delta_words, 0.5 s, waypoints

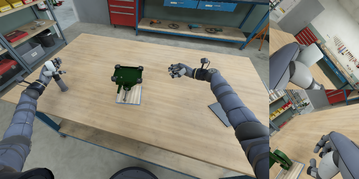R 205 486 536, -90 43 -5, -5 0 100, 7, tips 18 31 107, 18 63 108, 6 43 74, -10 40 66, -22 39 60. L -441 452 566, 84 -8 54, 54 15 -83, 96, tips 15 12 123, 22 -105 124, 4 -106 125, -13 -107 121, -28 -102 103. Base. Head 7 50. Camera 637, 0 77 64, 100 0 0

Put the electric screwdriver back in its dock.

R right 0 tipaway 0 open 1t500501500i500500500m500500500r500500499l500500500 L left 49 down 6 near 32 tipnear 1t500500500i500500500m500500500r500500500l500498499 B500500501
